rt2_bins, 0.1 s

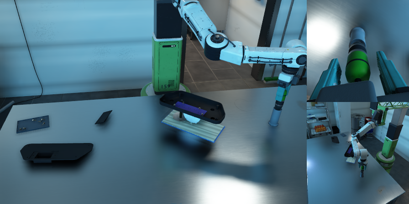R 740 391 167, 0 0 -100, 63 -77 0, 61. Base. Camera 1739 -351 844, -83 12 -55, 14 99 0

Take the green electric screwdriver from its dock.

0 128 128 121 127 128 128 104 128 128 128
